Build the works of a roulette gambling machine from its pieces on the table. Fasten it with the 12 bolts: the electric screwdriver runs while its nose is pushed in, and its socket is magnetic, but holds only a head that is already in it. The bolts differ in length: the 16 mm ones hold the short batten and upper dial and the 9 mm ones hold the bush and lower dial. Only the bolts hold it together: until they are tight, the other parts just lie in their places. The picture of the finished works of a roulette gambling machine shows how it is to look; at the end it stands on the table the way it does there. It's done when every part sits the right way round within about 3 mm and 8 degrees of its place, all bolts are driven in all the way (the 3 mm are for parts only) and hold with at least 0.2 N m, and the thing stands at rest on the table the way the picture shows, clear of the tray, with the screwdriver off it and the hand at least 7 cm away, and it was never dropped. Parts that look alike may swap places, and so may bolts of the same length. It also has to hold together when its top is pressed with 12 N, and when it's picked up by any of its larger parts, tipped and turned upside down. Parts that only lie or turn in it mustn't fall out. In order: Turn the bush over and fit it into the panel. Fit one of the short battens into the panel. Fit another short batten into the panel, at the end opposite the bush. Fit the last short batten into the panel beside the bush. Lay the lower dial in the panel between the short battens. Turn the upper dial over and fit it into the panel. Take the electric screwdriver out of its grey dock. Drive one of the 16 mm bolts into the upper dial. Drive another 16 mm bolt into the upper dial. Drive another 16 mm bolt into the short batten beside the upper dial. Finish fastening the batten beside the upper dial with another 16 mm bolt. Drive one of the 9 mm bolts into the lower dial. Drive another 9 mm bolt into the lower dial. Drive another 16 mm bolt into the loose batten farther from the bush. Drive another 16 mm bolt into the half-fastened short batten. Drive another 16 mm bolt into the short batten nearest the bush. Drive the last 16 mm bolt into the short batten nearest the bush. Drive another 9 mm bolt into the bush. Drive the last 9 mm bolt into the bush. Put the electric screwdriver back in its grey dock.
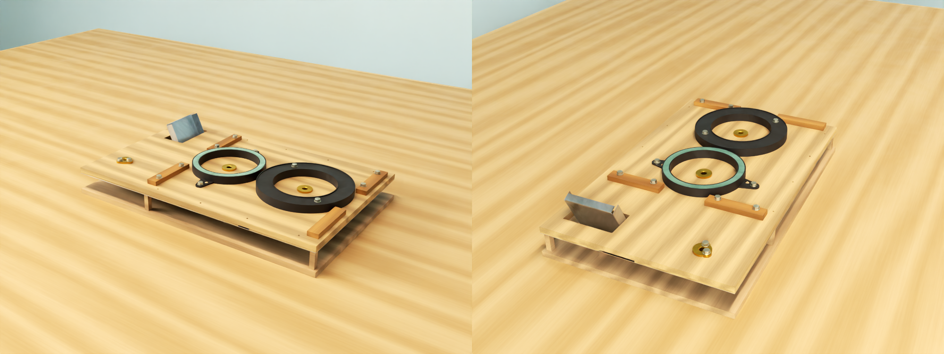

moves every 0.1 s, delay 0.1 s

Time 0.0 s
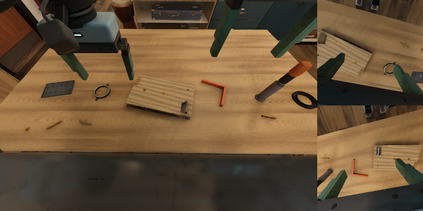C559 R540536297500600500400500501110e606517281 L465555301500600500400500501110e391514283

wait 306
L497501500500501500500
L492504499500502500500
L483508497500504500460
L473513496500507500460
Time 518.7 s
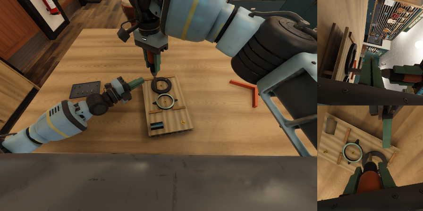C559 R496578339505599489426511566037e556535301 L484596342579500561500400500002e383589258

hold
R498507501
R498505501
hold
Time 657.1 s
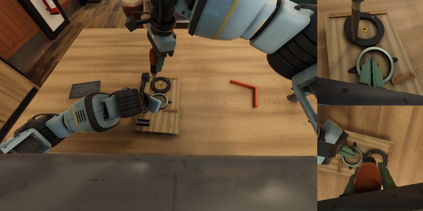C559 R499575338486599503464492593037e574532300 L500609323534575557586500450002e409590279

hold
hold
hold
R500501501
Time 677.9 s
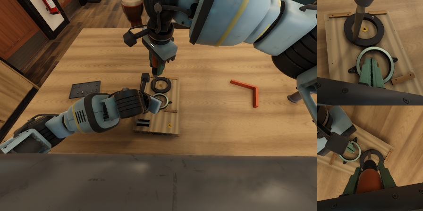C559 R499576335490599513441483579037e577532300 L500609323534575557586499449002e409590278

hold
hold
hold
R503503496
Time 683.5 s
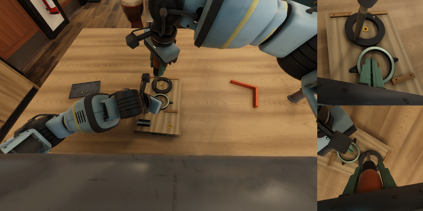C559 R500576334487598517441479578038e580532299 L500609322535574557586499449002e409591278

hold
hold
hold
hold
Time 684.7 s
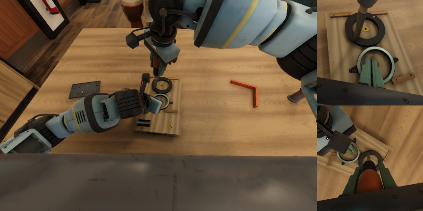C559 R500576334488598516441480578038e579532299 L500609322535575557586499449002e409591278

R501502497500499500500
R501502498499500499500
R500502500500500499500
R499503501500500500500
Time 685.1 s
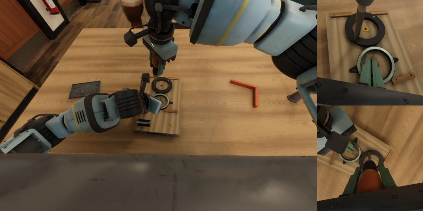C559 R499576335490599512440484579037e576532300 L500609322535575557586499449002e409591278

R498503502499500499500
R498502502498500499500
R498502503498500499500
R498502504498500499500
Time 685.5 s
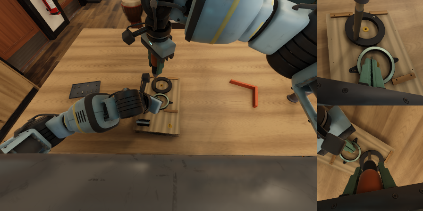C559 R498576336492599510440488579037e573532300 L500609323534574557586499449002e408591278

R498503504498500499500
R498502504499500499500
hold
R498502503500500500500
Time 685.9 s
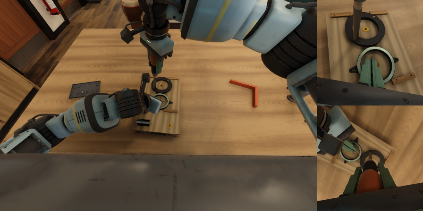C559 R498576337495600507440491580037e570531301 L500609323534574557586499449002e408591279

hold
R499502503
hold
hold
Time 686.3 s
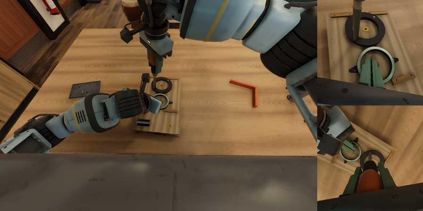C559 R498576337495600506440492580037e570531301 L500609323534574557586499449002e408591279

hold
hold
hold
hold
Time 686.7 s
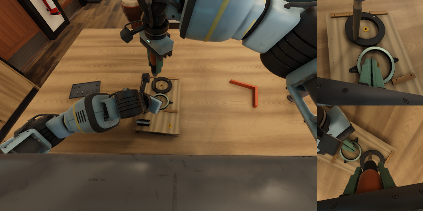C559 R498576337495600506440492580037e570531301 L500609323534574557586499449002e408591279

hold
hold
hold
hold
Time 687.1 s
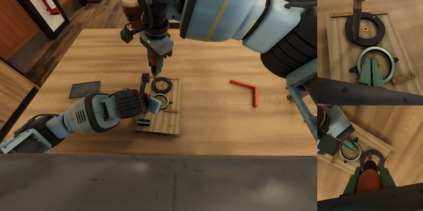C559 R498576337495600506440492580037e570531301 L500609323534574557586499449002e408591279

hold
hold
hold
hold
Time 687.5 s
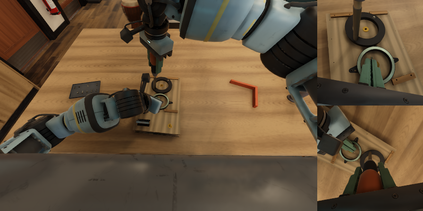C559 R498576337495600506440492580037e570531301 L500609323534574557586499449002e408591279

hold
hold
hold
hold
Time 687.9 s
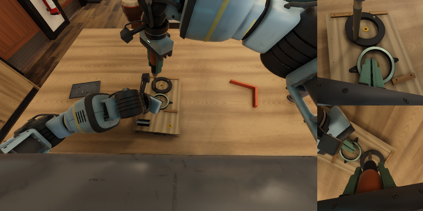C559 R498576337495600506440492580037e570531301 L500609323534574557586499449002e408591279

hold
hold
hold
hold
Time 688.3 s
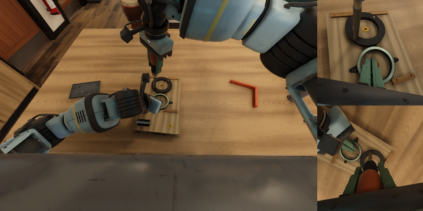C559 R498576337495600506440492580037e570531301 L500609323534574557586499449002e408591279

hold
hold
hold
hold
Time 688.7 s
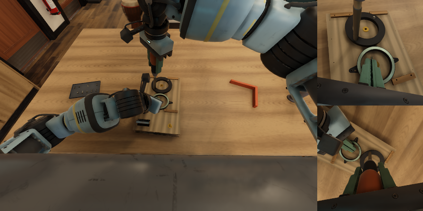C559 R498576337495600506440492580036e570531301 L500609323534574557586499449002e408591279

hold
hold
hold
hold
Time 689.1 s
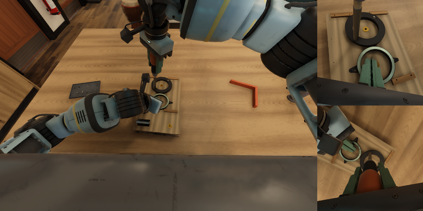C559 R498576337495600506440492580037e570531301 L500609323534574557586499449002e408591279

hold
hold
hold
hold
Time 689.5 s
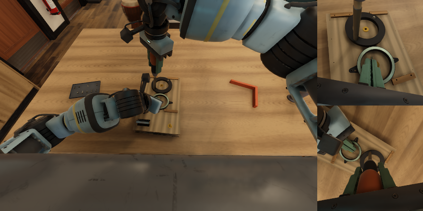C559 R498576337495600506440492580037e570531301 L500609323534574557586499449002e408591279

hold
hold
hold
hold
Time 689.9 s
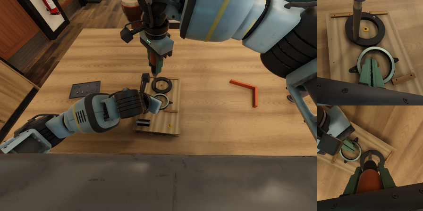C559 R498576337495600506440492580037e570531301 L500609323534574557586499449002e408591279

hold
hold
hold
hold
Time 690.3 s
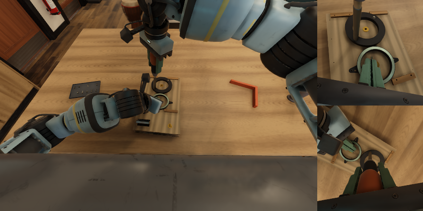C559 R498576337495600506440492580037e570531301 L500609323534574557586499449002e408591279

hold
hold
hold
hold
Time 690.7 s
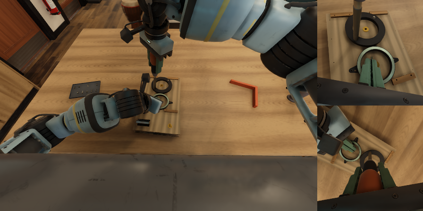C559 R498576337495600506440492580036e570531301 L500609323534574557586499449002e408591279

hold
hold
hold
hold
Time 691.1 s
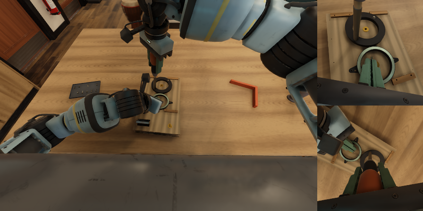C559 R498576337495600506440492580037e570531301 L500609323534574557586499449002e408591279

hold
hold
hold
hold
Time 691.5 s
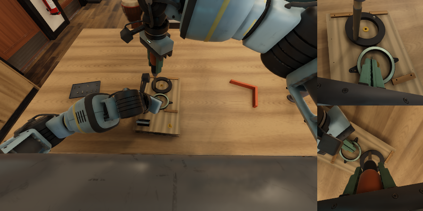C559 R498576337495600506440492580037e570531301 L500609323534574557586499449002e408591279

hold
hold
hold
hold
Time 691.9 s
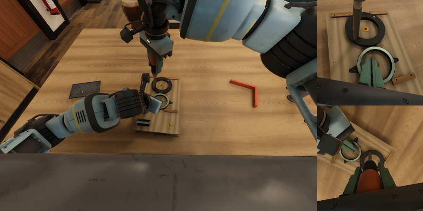C559 R498576337495600506440492580036e570531301 L500609323534574557586499449002e408591279

hold
hold
hold
hold
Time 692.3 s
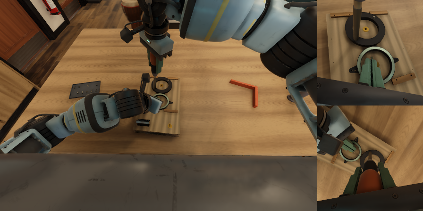C559 R498576337495600506440492580037e570531301 L500609323534574557586499449002e408591279

hold
hold
hold
hold
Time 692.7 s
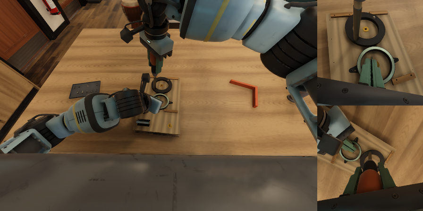C559 R498576337495600506440492580037e570531301 L500609323534574557586499449002e408591279

hold
hold
hold
hold
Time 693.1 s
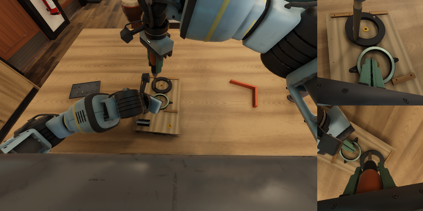C559 R498576337495600506440492580036e570531301 L500609323534574557586499449002e408591279

hold
hold
hold
hold
